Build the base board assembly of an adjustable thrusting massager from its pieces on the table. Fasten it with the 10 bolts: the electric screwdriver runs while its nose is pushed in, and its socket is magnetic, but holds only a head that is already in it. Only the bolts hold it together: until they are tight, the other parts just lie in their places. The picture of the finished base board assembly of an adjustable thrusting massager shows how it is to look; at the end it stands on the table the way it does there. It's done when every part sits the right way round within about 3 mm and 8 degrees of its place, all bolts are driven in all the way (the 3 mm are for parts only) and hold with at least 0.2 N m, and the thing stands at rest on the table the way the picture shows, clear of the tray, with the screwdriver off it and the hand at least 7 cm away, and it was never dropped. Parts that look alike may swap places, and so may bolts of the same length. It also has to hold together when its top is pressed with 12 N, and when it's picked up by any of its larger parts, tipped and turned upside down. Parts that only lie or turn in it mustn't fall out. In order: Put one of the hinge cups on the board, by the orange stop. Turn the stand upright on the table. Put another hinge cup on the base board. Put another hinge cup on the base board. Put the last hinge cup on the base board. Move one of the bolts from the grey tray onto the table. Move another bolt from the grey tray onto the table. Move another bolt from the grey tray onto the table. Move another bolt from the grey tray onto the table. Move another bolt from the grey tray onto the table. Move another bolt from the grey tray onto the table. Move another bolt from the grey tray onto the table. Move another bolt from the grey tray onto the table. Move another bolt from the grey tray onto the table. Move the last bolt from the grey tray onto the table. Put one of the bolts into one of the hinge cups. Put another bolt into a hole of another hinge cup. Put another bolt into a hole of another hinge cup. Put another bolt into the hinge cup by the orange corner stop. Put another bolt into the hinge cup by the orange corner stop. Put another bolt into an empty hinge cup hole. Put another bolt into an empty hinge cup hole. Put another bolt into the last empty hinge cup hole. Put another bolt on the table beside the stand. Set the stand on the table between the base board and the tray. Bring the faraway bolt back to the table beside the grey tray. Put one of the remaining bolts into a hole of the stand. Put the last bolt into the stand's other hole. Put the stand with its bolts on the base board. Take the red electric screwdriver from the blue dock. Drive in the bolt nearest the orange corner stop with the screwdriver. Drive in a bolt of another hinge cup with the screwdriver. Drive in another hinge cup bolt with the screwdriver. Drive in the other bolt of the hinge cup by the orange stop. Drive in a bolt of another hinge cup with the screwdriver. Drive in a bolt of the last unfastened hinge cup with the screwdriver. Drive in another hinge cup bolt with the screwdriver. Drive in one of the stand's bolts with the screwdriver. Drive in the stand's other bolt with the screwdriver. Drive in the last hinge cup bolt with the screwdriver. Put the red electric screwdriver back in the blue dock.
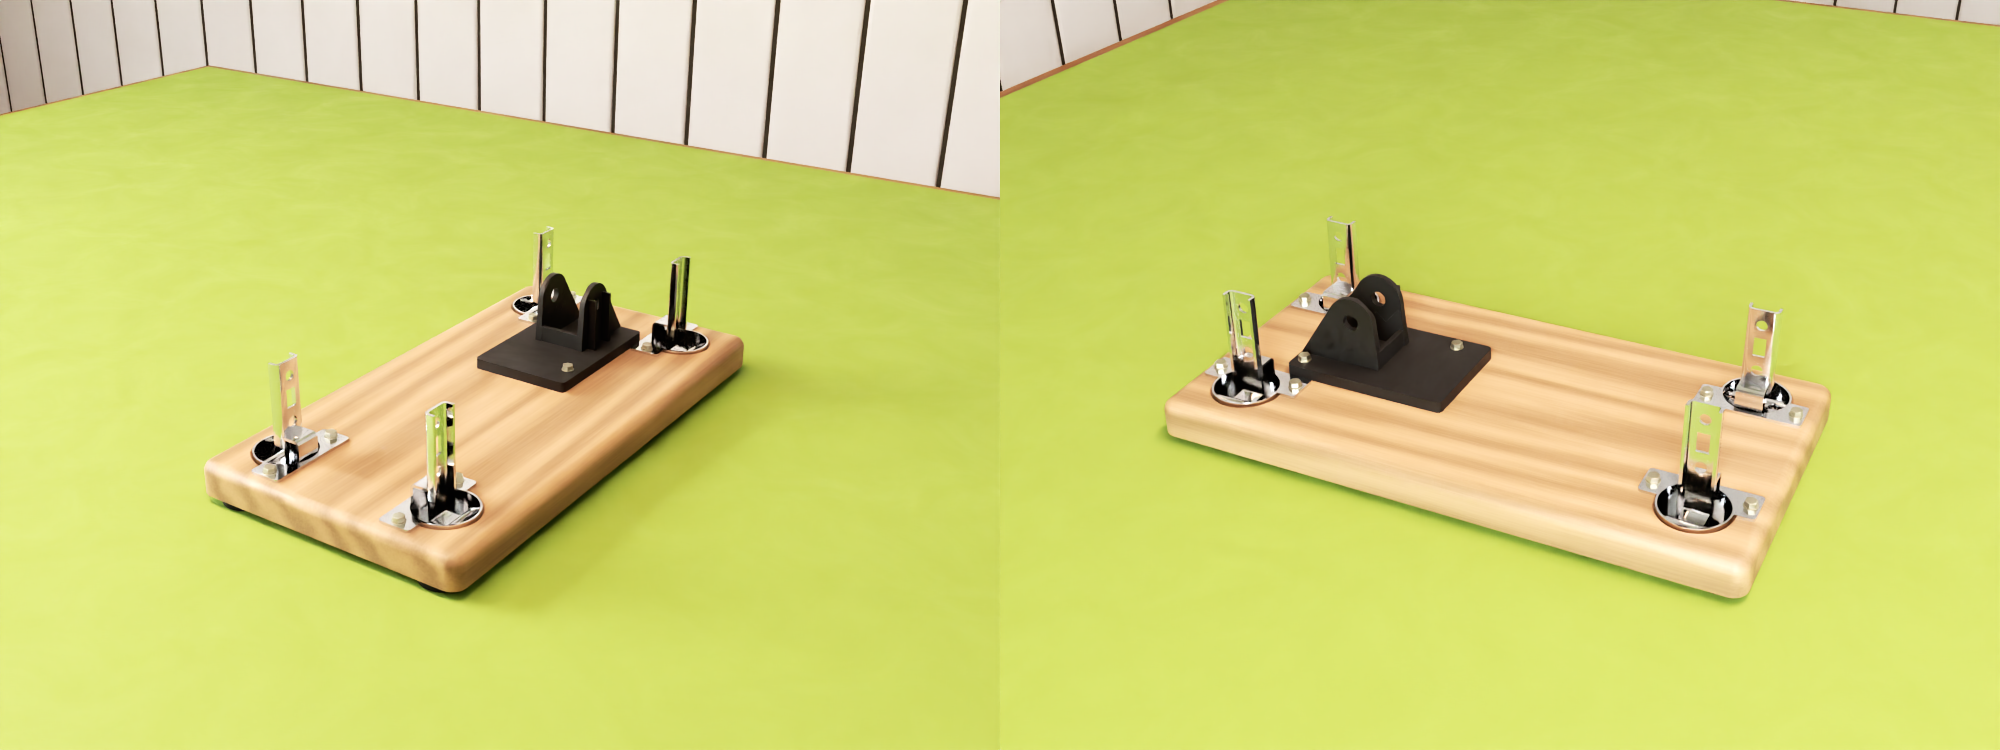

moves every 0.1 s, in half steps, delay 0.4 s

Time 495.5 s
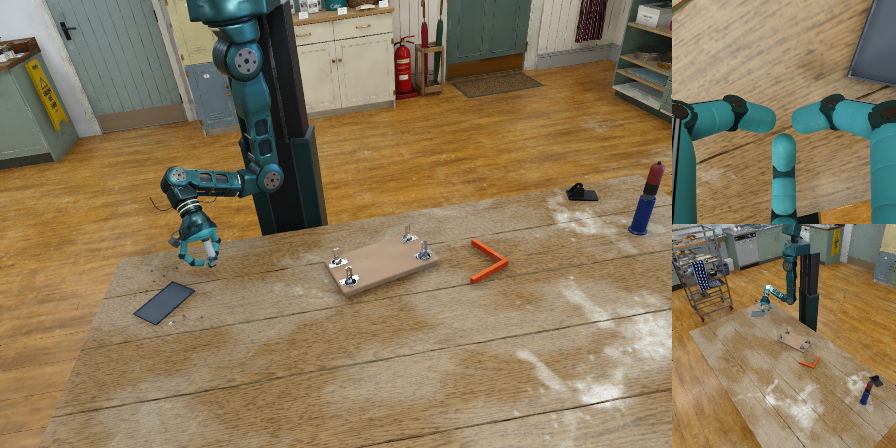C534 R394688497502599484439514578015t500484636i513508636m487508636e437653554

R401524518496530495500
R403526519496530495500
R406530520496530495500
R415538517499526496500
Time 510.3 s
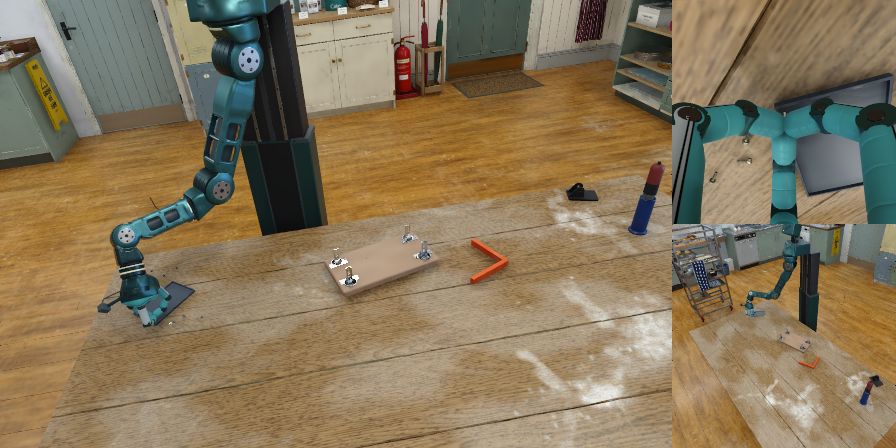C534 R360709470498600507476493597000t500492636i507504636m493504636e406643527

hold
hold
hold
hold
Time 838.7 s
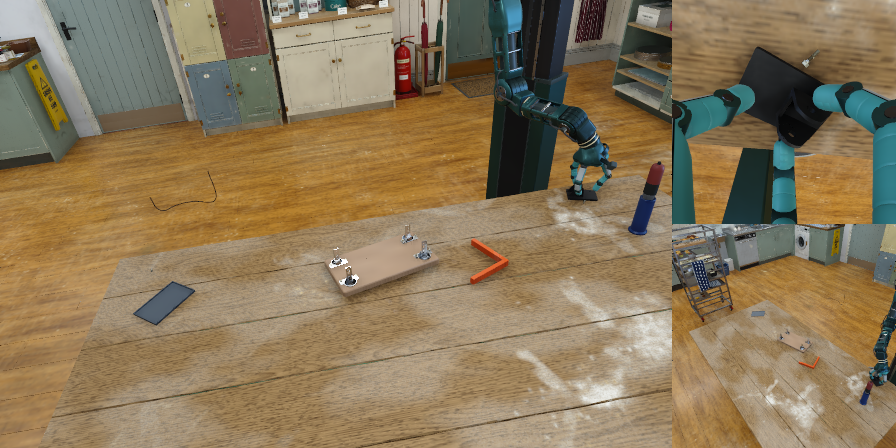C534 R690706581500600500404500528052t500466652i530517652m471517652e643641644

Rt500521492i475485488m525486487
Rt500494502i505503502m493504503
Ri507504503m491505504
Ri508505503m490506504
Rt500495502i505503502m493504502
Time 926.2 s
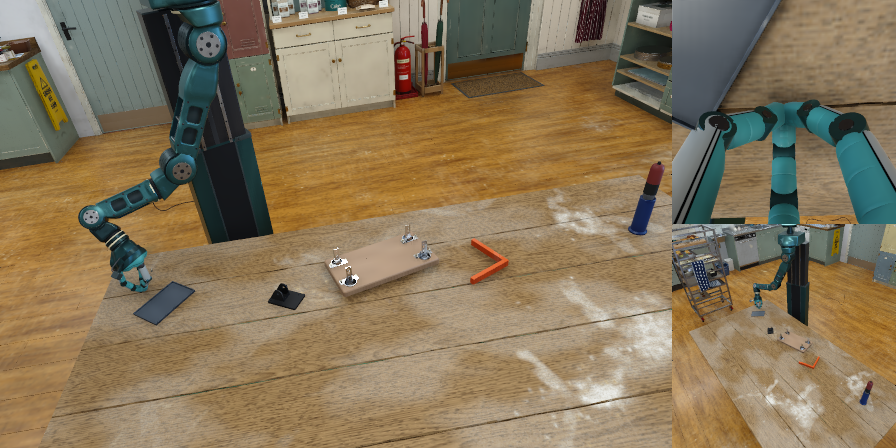C534 R340709503500600500410500543000t500495651i504503651m496503651e379633543

Rt500504497i493496495m507496495
Rt500495500i503502499m497502499
Rt500492501i507504501m493504501
hold
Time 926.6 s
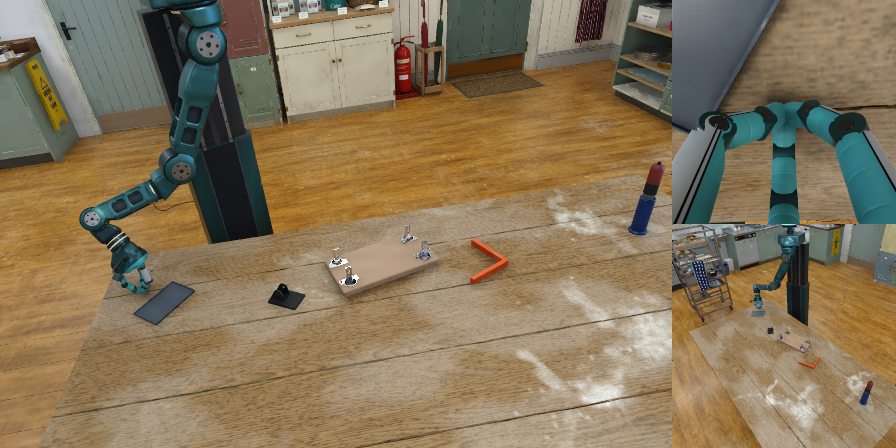C534 R340710503499600500410500543000t500495651i504503651m495503651e379633543

Ri505503502m495503502
hold
R500494500
R497486503
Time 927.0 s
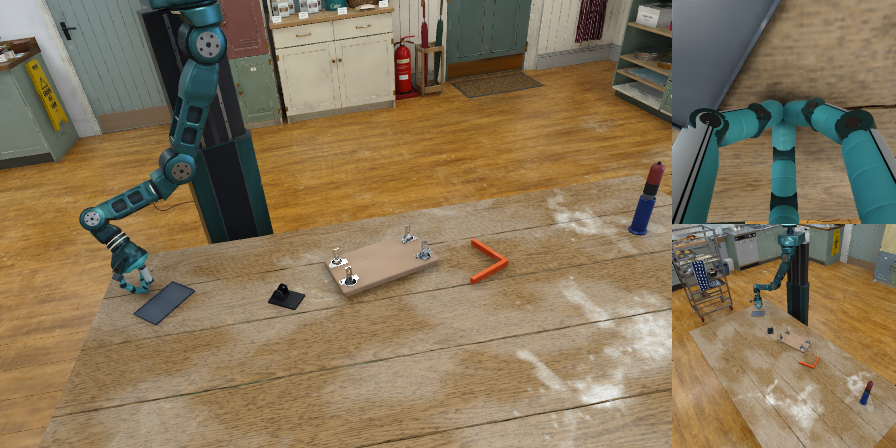C534 R340710503500600500410500543004t500489652i508505651m491505651e379633543

R492476509
R489474512
hold
R499496502
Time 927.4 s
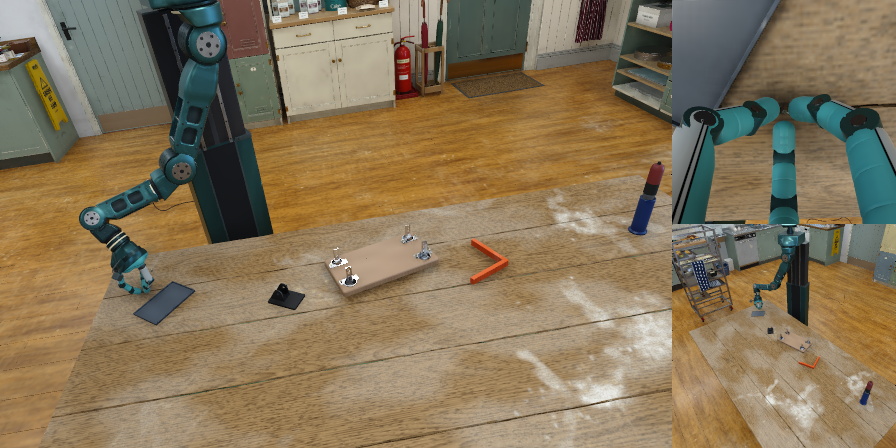C534 R340709504500600500410500543010t500487652i512507653m488507652e379633543

hold
hold
hold
hold
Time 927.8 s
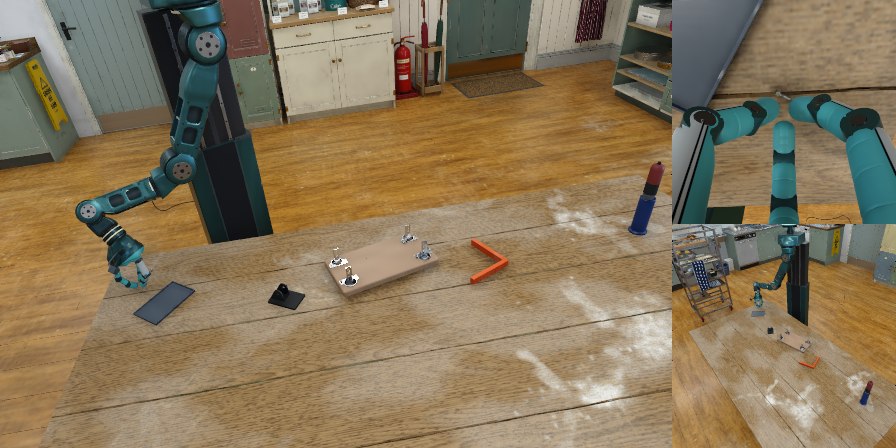C534 R338705505500600500410500543010t500487652i512507653m488507652e379633544

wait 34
Rt500496502i503502501m497502501
Rt500479506i518510505m482510505
Rt500459507i540523506m461523506
Rt500447502i551529501m449529501
Rt500454496i545526495m455526495
Rt500468493
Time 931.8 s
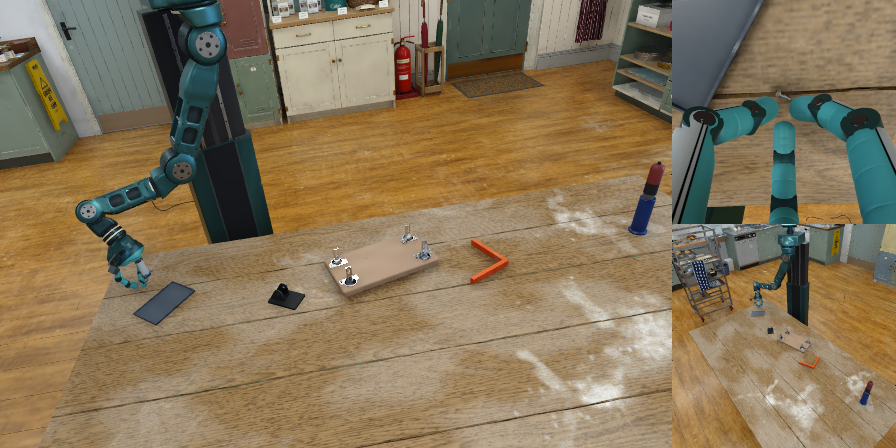C534 R339705505500600500410500543015t500484653i513508653m487508653e379633544

hold
hold
hold
hold
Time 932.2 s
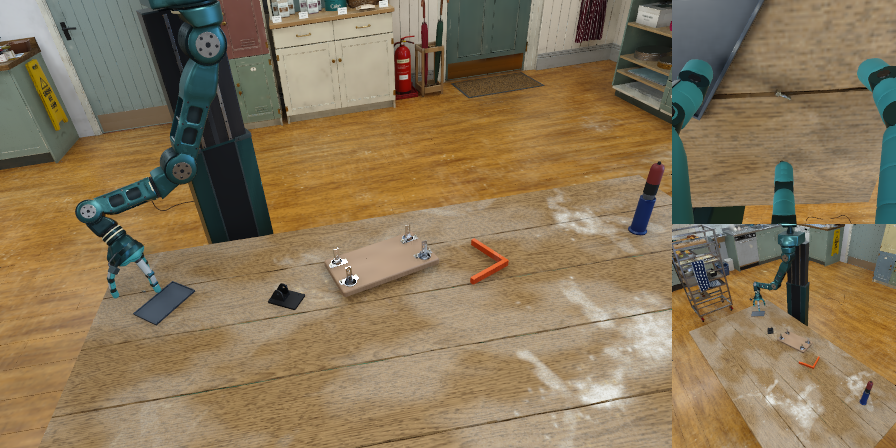C534 R339705505500600500410500543134t500426656i566538656m434538656e379633544

hold
hold
R500498500500498500500t500505500i497498500m503498500
R498494501499496502500t500510500i492495500m508495500
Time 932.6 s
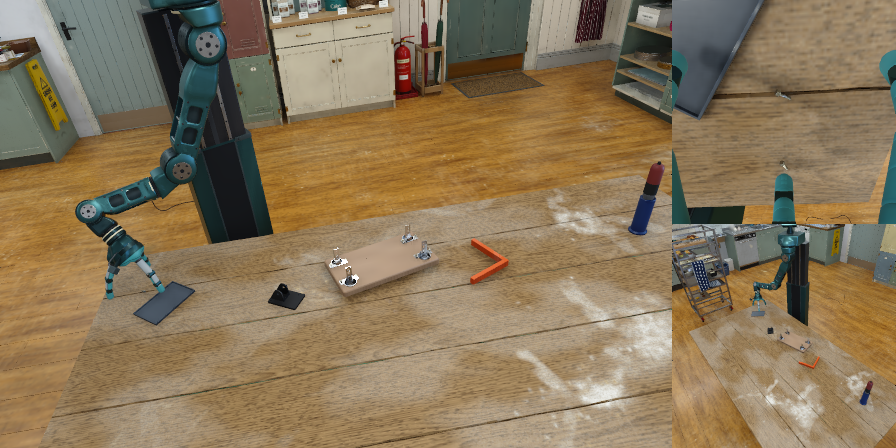C534 R339705505500600500410500543148t500415653i573542653m427542653e379633544

R494490500500490506500t500512500i491495500m510495500
R486484502500476515500t500510499i492495499m509495499
R480482502499462523500t500507499i492495499m509495499
R480486504499456525500t500505499i492495499m509495499
R482490501501454523500t500505500i491495500m510494500
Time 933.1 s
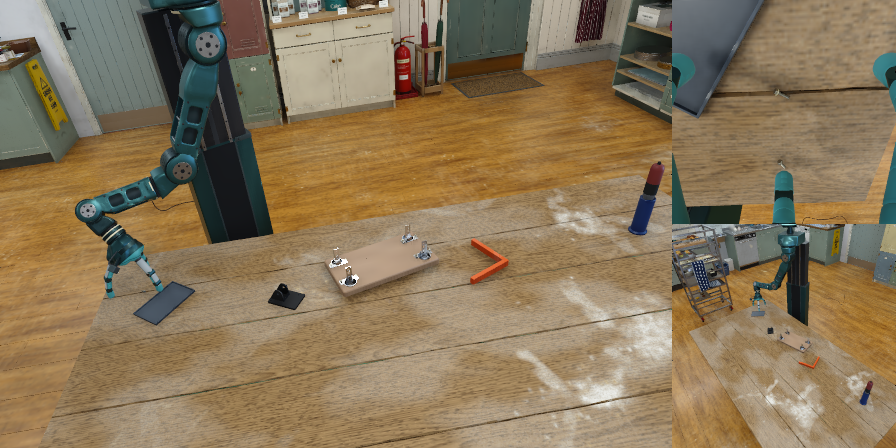C534 R338704505498600500409499541138t500423653i567539653m433539653e379633544

R485494500502452520500t500506500i490494500m511494500
R485496500502452520500t500507500i489494500m511494500
R489496499503452518500t500508500i490494500m511494500
R492496500505450517500t500508501i490494500m511494498
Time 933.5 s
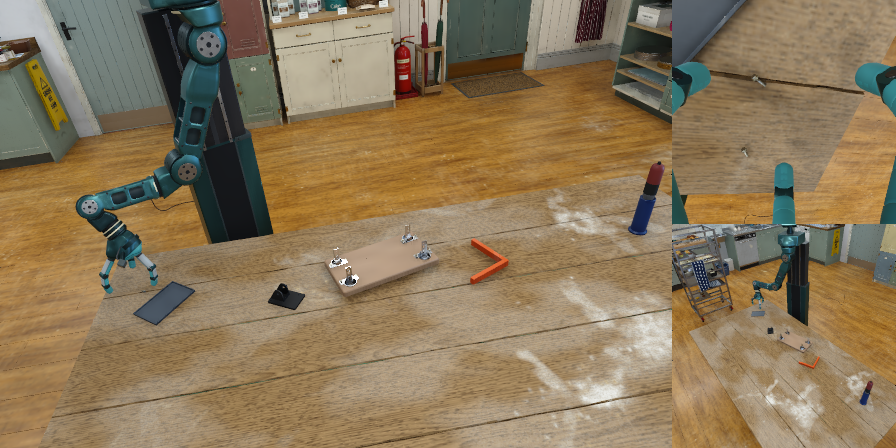C534 R334701506482598496402483514115t500433652i557533652m444532652e382634545

R494498502507442517500t500508500i490494495m510494493
R497500503511436515500t500508500i490494491m510494489
R502500506514434512500t500509500i490494487m511494487
R504500507516432510500t500512495i489494488m510494490
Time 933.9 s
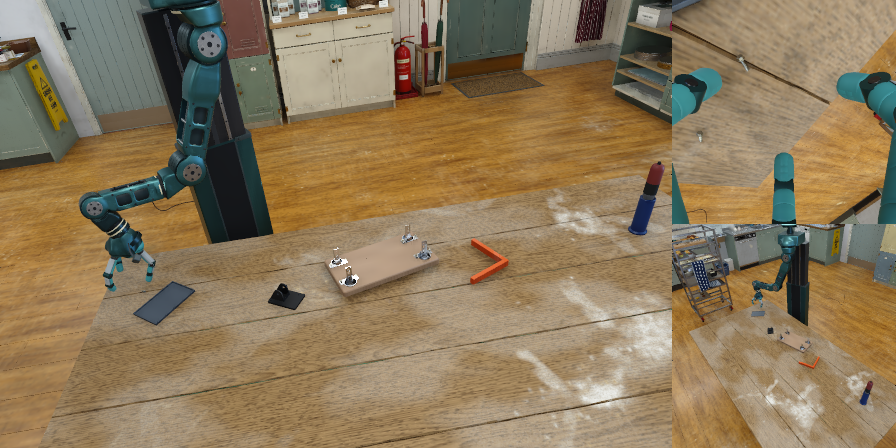C534 R330700505471595489407469478090t500441652i545526653m457525652e385635544

R507502510519432507500t500512492i490494493m509495495
R511504515523432506500t500511488i491495497m508495498
R512504519524432503500t500512489i491495499m510494500
R513504523527434498500t500510492i490494499m506496500
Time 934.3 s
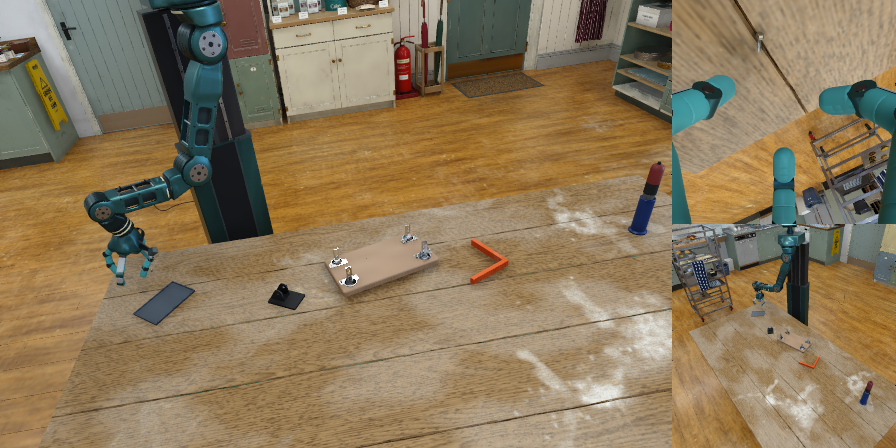C534 R330699506468593482433465435061t500452652i531518642m471516640e389637545

R515506529532436496500t500508496i495497500m504497500
R515508535534436496500t500505499i496497500m503498500
R512510538538438493500t500505500
R508512541539442492500t500504500
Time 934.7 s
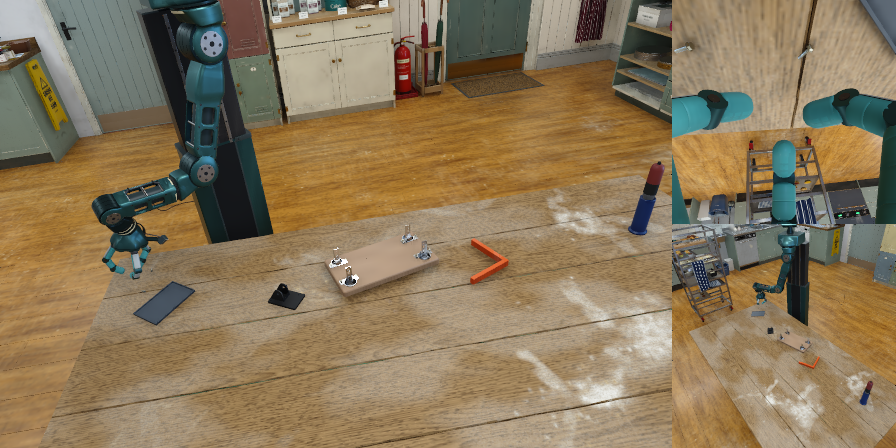C534 R332700510475595483476477406034t500468639i520511637m482510637e392638546

R509514543541446490500t500507500
R510518539537454491500t500506500
R508524527527470494500t500505500
R505524515516484497500t500501499i497499499m503499499
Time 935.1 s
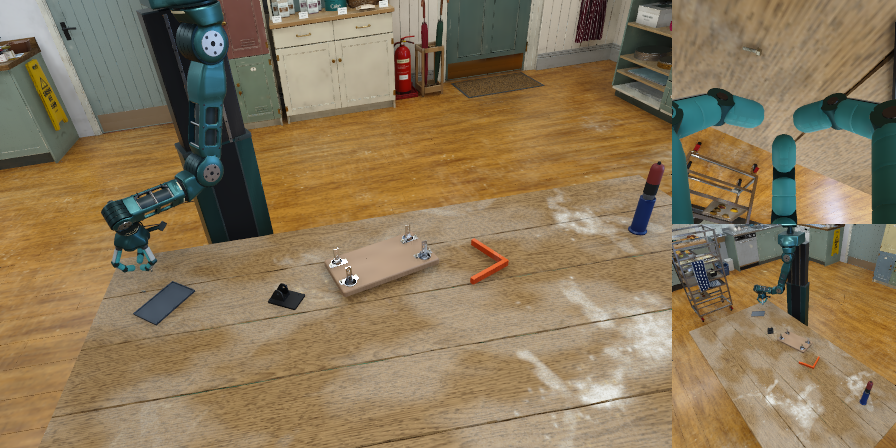C534 R335702518484599500522503403022t500476637i514508637m486508637e396639547

R502516506506492500500t500503497i494496496m506496496
R501510502502498499500t500502500i501500500m499500500
R500504500t500501501i502501501m498501501
hold
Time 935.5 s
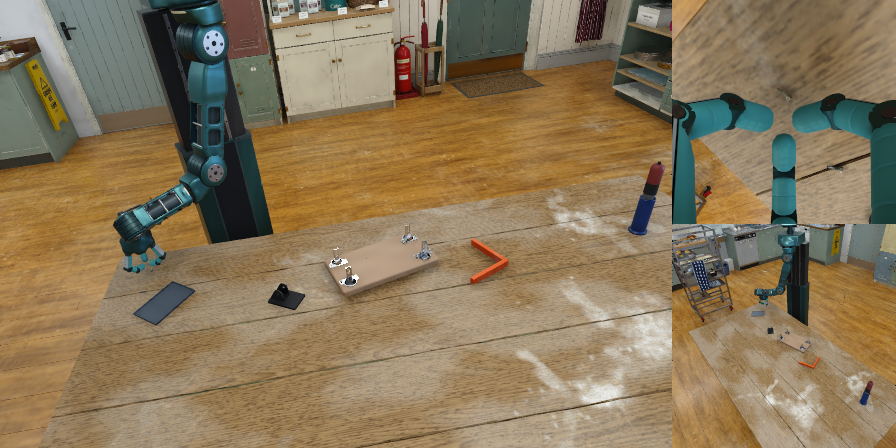C534 R337706526488597519550523416017t500483637i514508637m486508637e398639547

hold
hold
hold
hold
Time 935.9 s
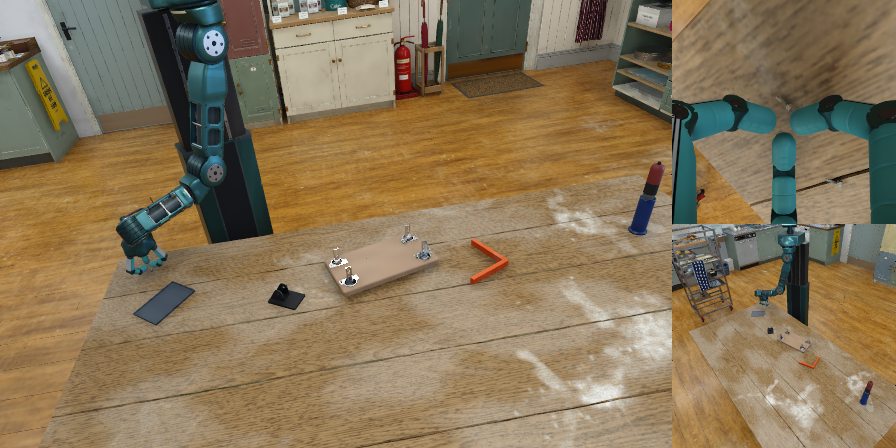C534 R337708527488597521552524418014t500484636i513507636m487507636e397639546

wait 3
R501508502
R499516504
R500520506
R500520508
R500516506498502501500
R501512502
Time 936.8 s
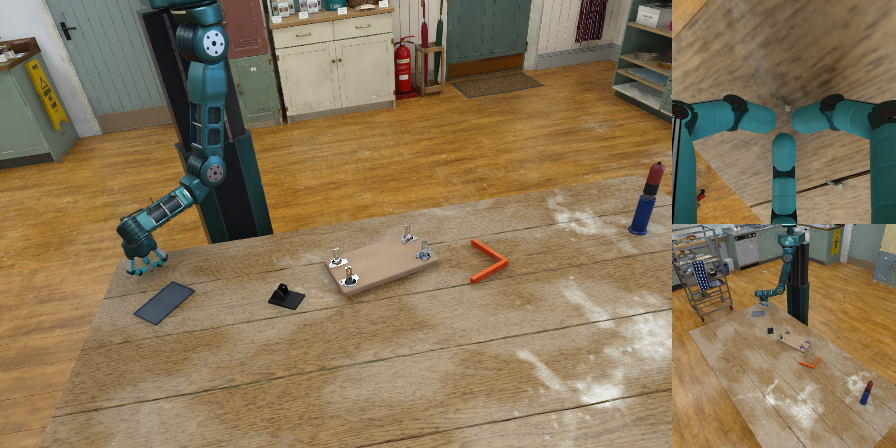C534 R337709527488597521552524418015t500484636i513508636m487508636e397639546

R500510500
R500506500
R500502500
Rt500502500i499499500m501499500
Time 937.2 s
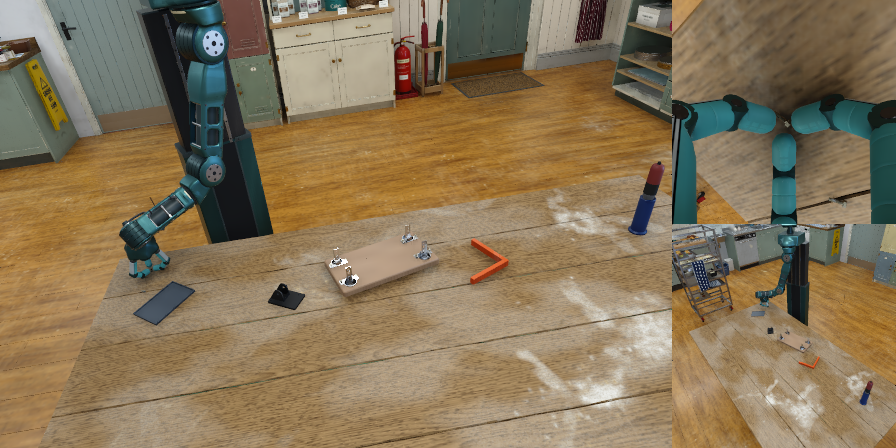C534 R337713528488597520551524417015t500484636i513508636m487508636e397639546

Rt500505500i496498500m504498500
R500502500
Rt500505500i496498500m504498500
Rt500504500i496498500m504498500
Rt500504500i496498500m504498500
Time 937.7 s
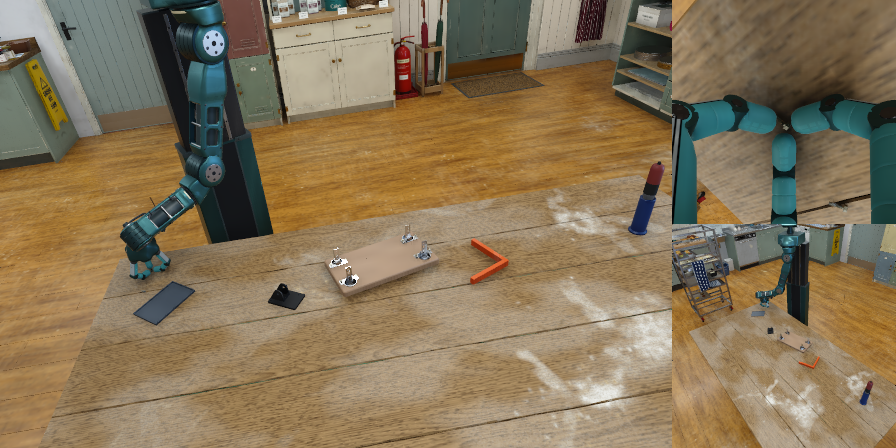C534 R337714528488597520551524417013t500485636i513507636m487507636e397639546

Rt500504501i500500501m500500501
Rt500502500i499500499m501500499
Rt500500499i497498497m503498497
Rt500501498i495497496m505497496
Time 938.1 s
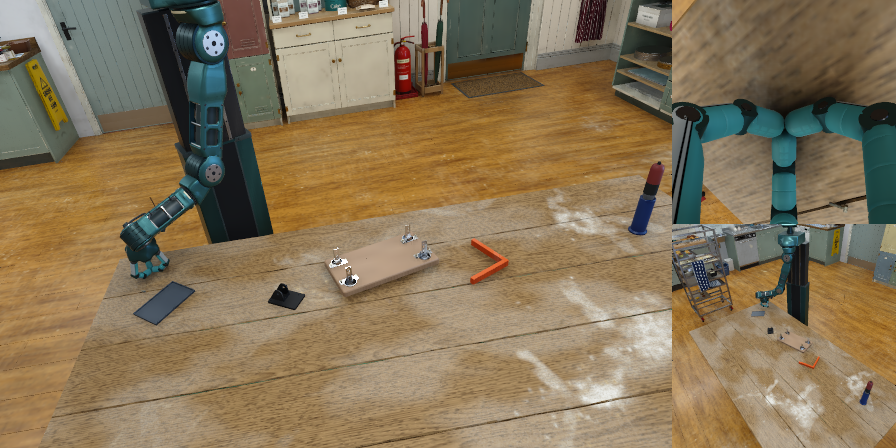C534 R337714528487597520551524417003t500491636i509505637m491505637e397639546

Ri494497496m506497496
Rt500502499
hold
hold
hold
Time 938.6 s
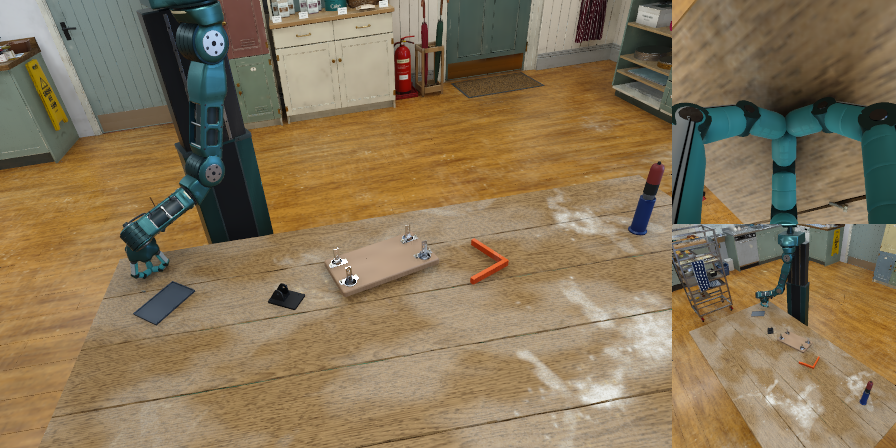C534 R337714528487597520551524417002t500493635i509505636m491505636e397639546

hold
hold
hold
hold
hold
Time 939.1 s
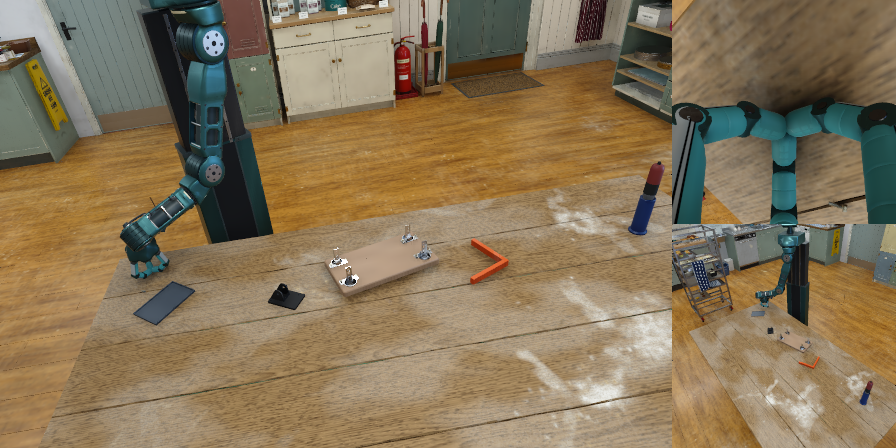C534 R337714528487597520551524417001t500493634i508505636m492505636e397639546

R500500500t500501500i495497497m505497497
R500496500i496498497m504498497
R500490500500498500500t500500501
R501484496501494498500i497498498m503498498
R501480483500488494500
R502478464500474487500t500501499i498499498m502499498
R501480449499462482500i498499499m502499499
R502482439497456478500
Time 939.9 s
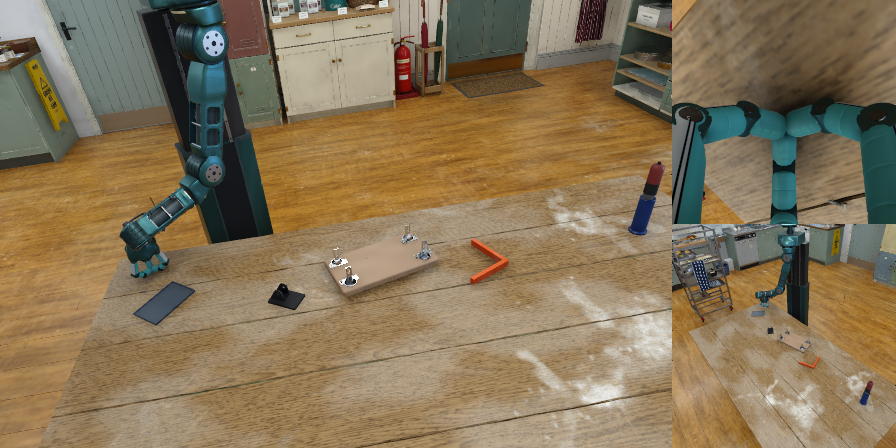C534 R337713528487597520551524417001t500493635i508505636m492505636e397639546

R504482436495454476500i499499499
R503484434495452476500i499499499m501499499
R503488434493450477500i499499499m501499499
R505492434491448476500i499499499m501499499
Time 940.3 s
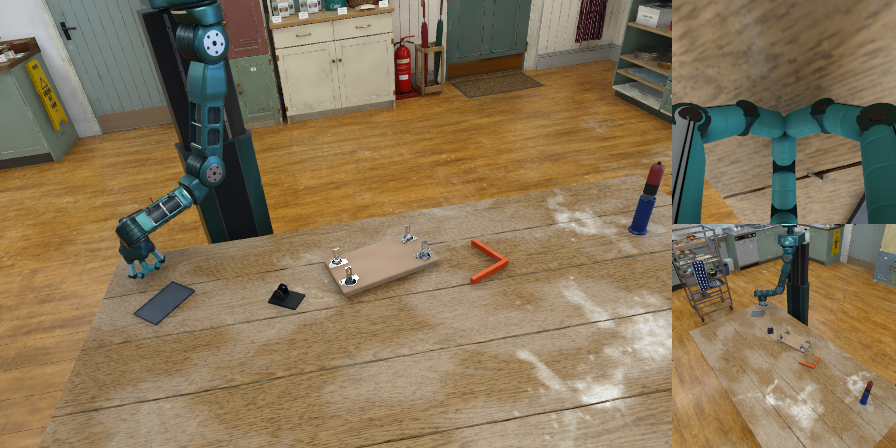C534 R337709521493598518567518428001t500492636i508505636m492504636e397639545

R506494431489446476500i499499499m501499499
R505496427487444477500i499499499m501499499
R508500429485446477500i499499499m501499499
R508502431483448478500i499499499m501499499
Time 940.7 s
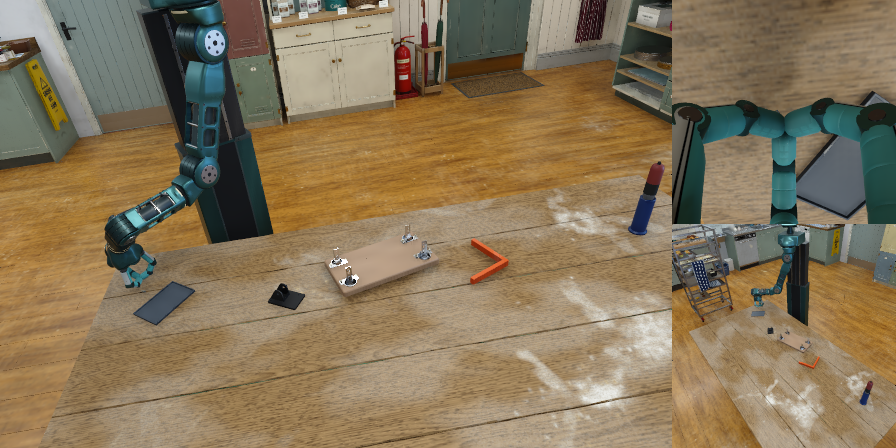C534 R338706507504599515590502457001t500492636i508505636m492505636e394637540

R507504439484456482500i499499499m501499499
R504506457488470487500i499499499m501499499
R501508475491484492500i499499500m501499500
R499508490495494497500i500499500m501499500
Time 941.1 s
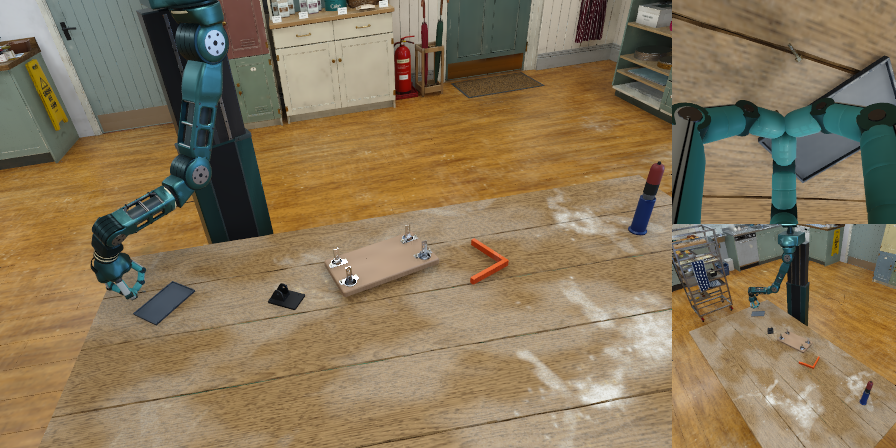C534 R340705491517598510599483498001t500492636i508505636m492505636e390634535

R499506498i499498500m501498500
Rt500502499i499498499m501498499
Ri499498499m501498499
Ri499498499m501498499
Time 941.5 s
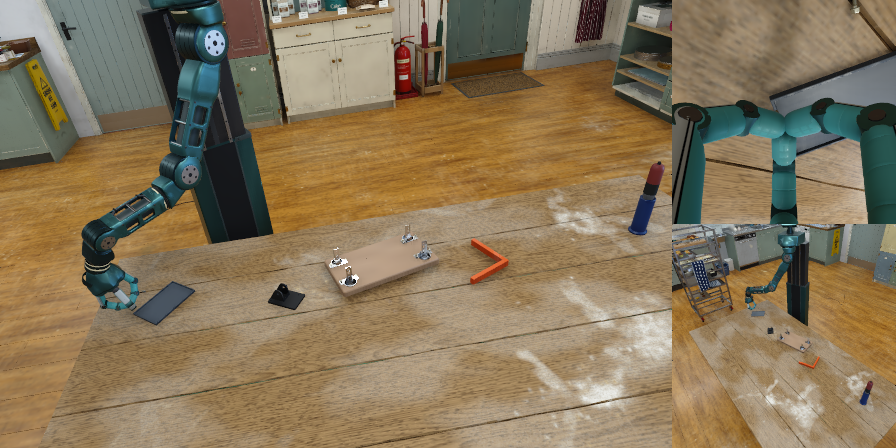C534 R342706481525597507594474524001t500492636i508505636m492505636e385631530

Ri499498499m501498499
Ri499498499m501498499
Ri499498499m501498499
Ri499498499m501498499
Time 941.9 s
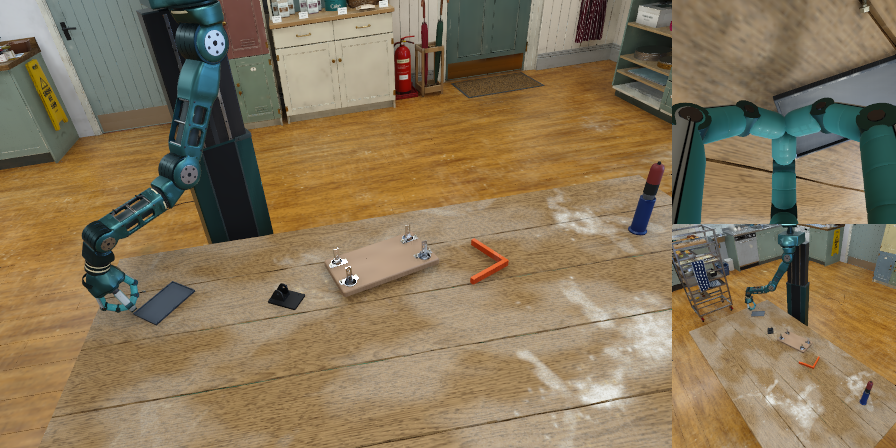C534 R342707481525597506593474524001t500493636i508505637m492505637e385631530

Ri499498499m501498499
Ri498498499m501498499
Ri498498499m501498499
Ri498498499m501498499
Ri499498498m502498498
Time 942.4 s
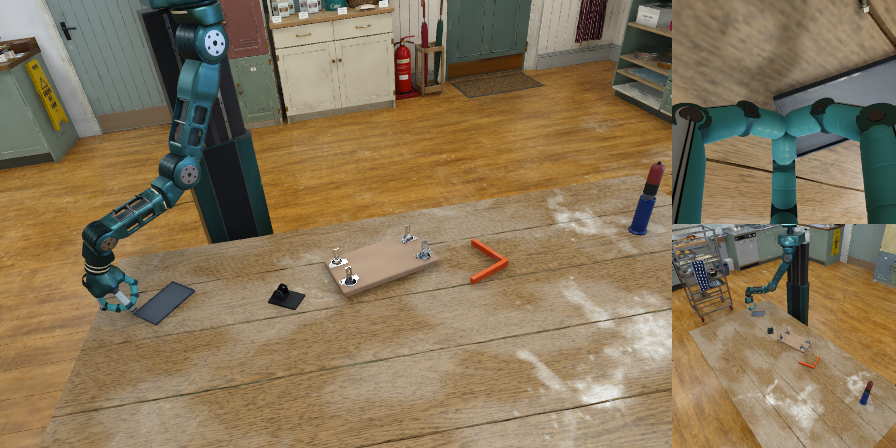C534 R341707481525597506594474524001t500493636i508505637m492505637e385631530

Ri499498498m502498498
Ri499498498m502498498
Ri499498499m501498499
Ri498498499m501498499
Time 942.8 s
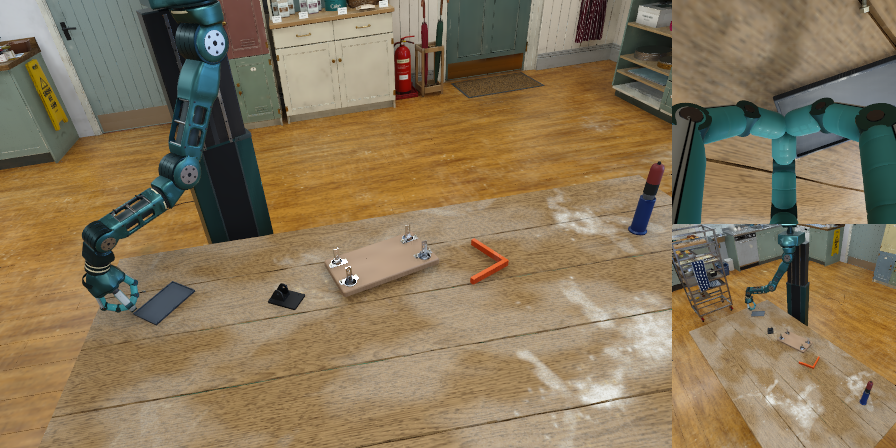C534 R341707481525597506594474524000t500493636i508505637m492505637e385631530

Ri498498499m501498499
Ri498498499m501498499
Ri499498498m501498498
Ri499498498m501498498
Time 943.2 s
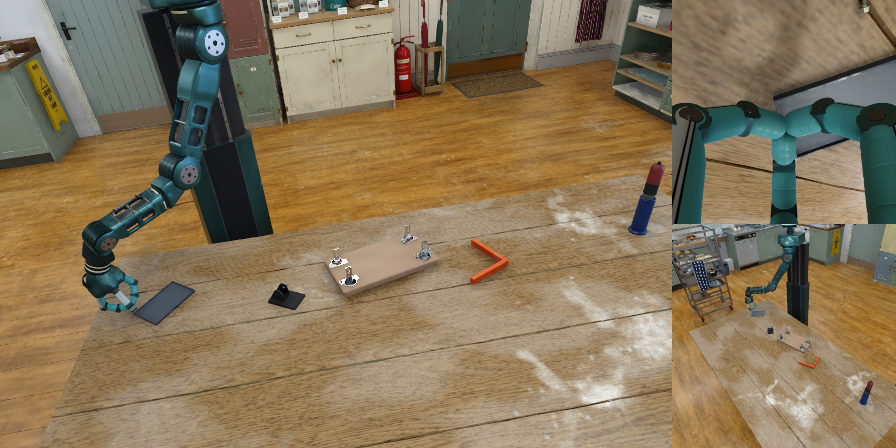C534 R341707481525597506594474524001t500493636i508505637m492505637e385631530

Ri499498498m502498498
Ri498498499m502498499
Ri498498499m502498499
Ri498498499m502498499
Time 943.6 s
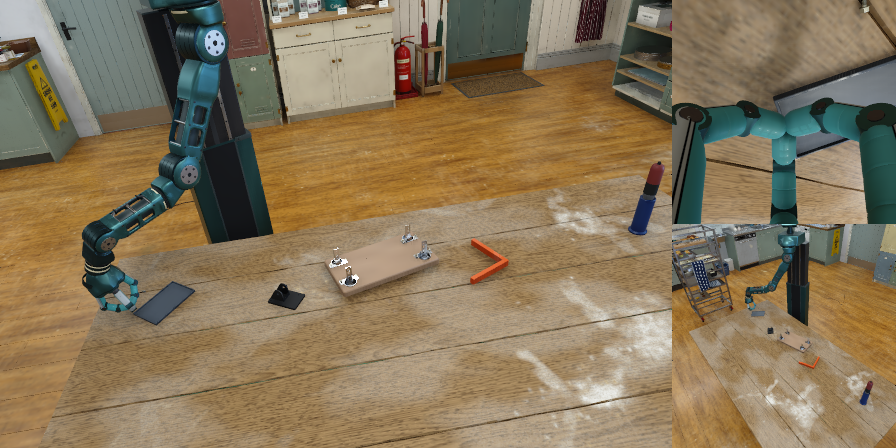C534 R341707481525597506594474524001t500493636i508505637m492505637e385631530

Ri498498499m502498499
Ri499498498m501498498
Ri499498498m501498498
Ri499498498m501498498
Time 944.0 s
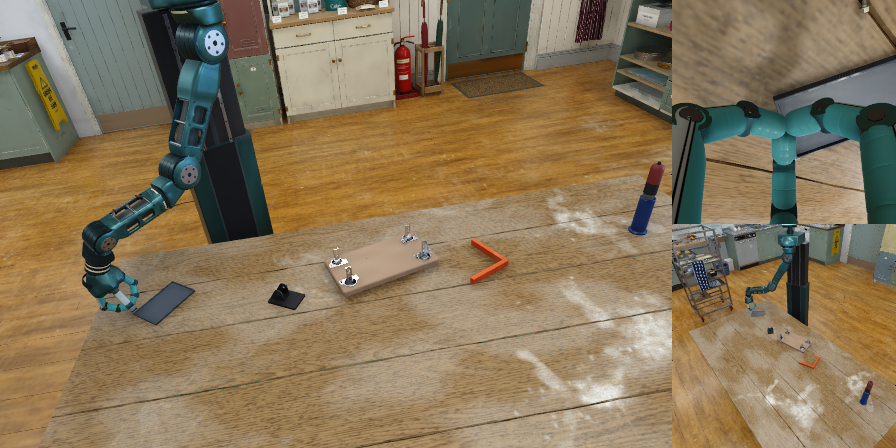C534 R341707481525597506594474524001t500493636i508505637m492505637e385631530

Ri498498499m502498499
Ri498498499m502498499
Ri498498499m502498499
Rt500501500i497498498m503498498
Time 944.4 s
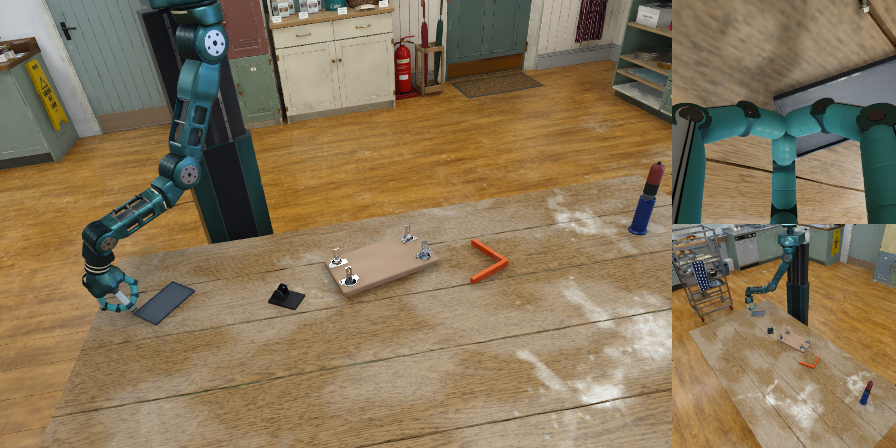C534 R341707481525597506594474524001t500493636i508505637m492505637e385631530

R502504501t500502499i495497496m505497496
R507510502
R511512503
R512512505
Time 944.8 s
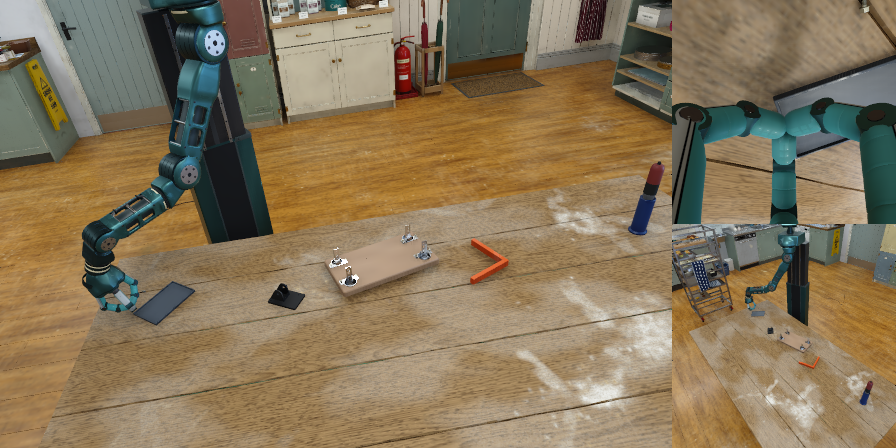C534 R341707481525597506594474524000t500493636i508505637m492505637e385631530

R512512505
R512512505
R509510503
R505508503
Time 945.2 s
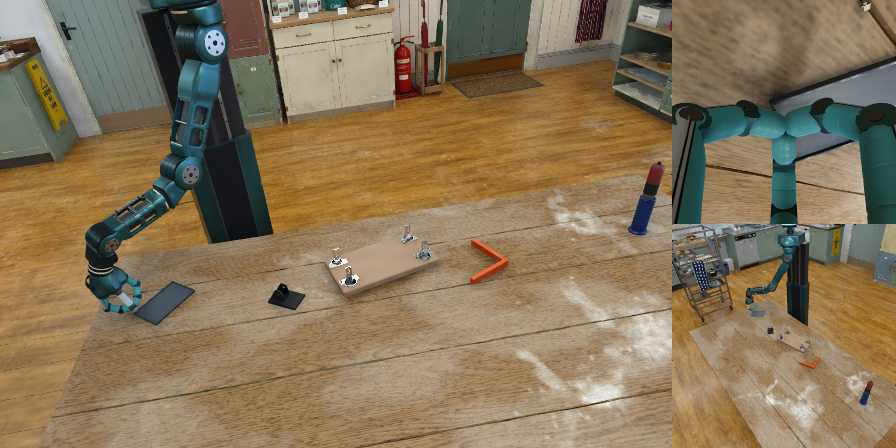C534 R343709481525597506594474524000t500492636i508505637m492504637e386631531

R502506501
R500504500
R498502499
R495500497
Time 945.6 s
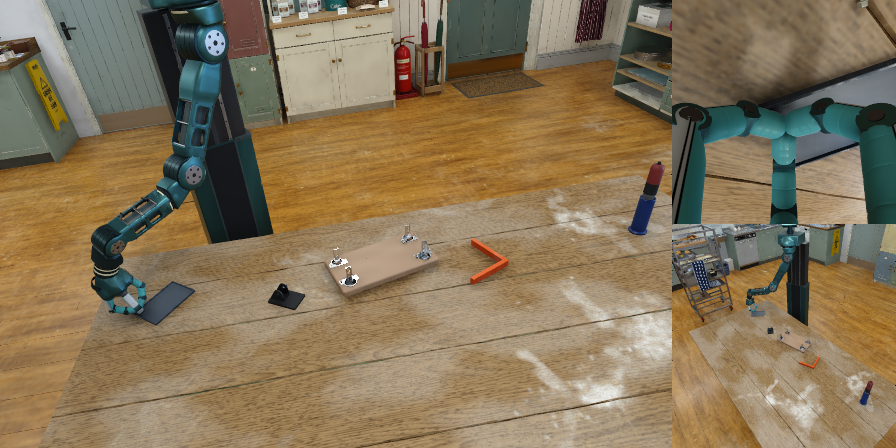C534 R345711482525597506594474524000t500493636i508505637m492504637e387632532

R496500499
R496498499
R496498499
R496496499
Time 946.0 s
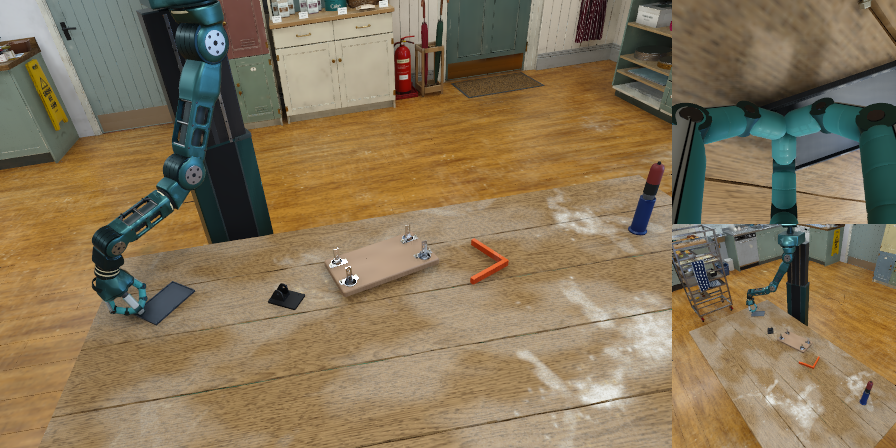C534 R345712482525597506594474524000t500493635i508505637m492505637e387632532

R496496499
R496496499499498502500
R496498499498498509500
R496498499496500516500
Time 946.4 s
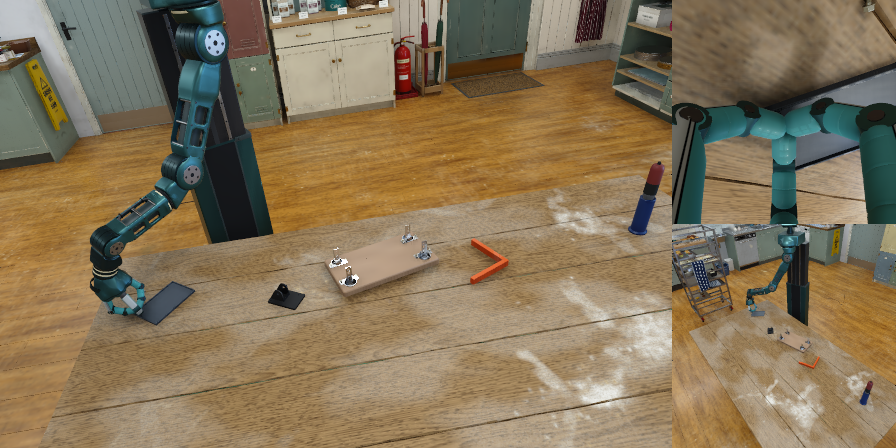C534 R344712482525597506594474524000t500493635i508505637m492505637e387631531

R496498499495500518500
R498500499494500521500
R498500501494500523500
R500500500494500523500
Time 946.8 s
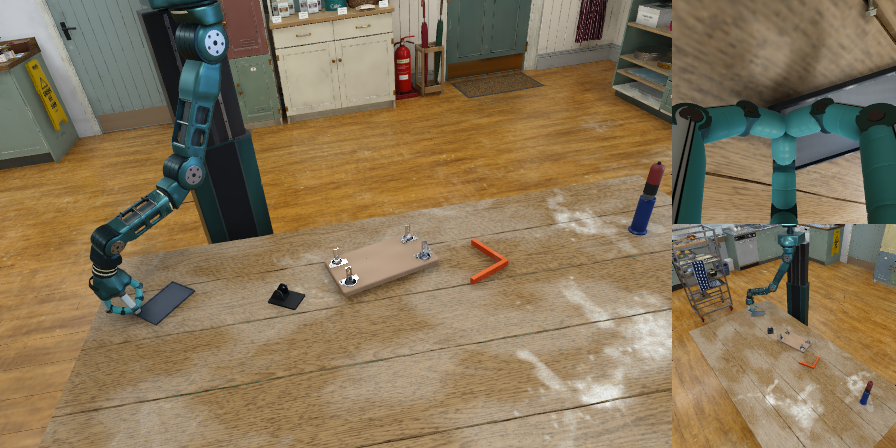C534 R343711481521598506594479525000t500492636i508505637m492504637e387632532

R500502500493500525500
R502502501492500530500
R502502501493500531500
R501504502493500531500t500503497
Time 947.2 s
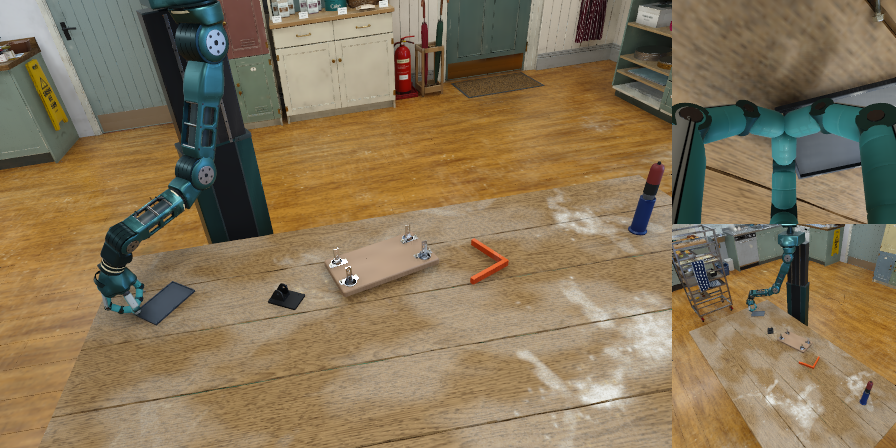C534 R342711481505600501596495526000t500492637i508504636m493504636e393636536

R500504500492500530500
R500504500490500530500
R500504500494500523500
hold
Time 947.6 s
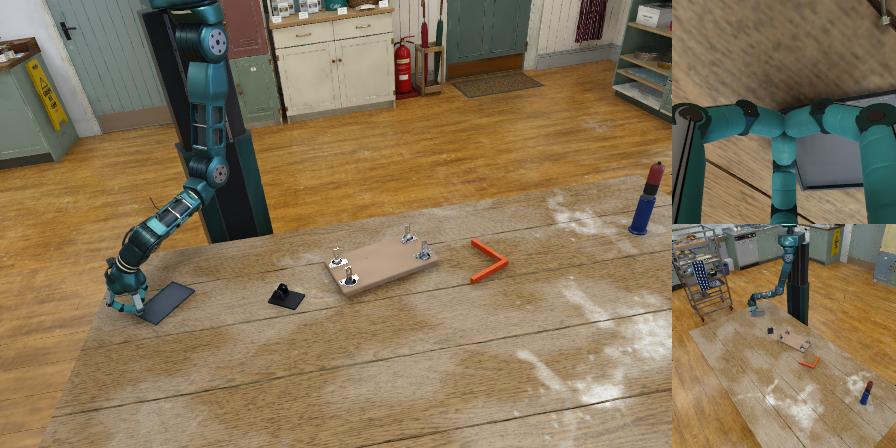C534 R342711481483598496595517525000t500492637i508504636m493504636e400639542

R498504501502502493500
R498504501506502479500
R498502501508500470500
R498502501507500469500
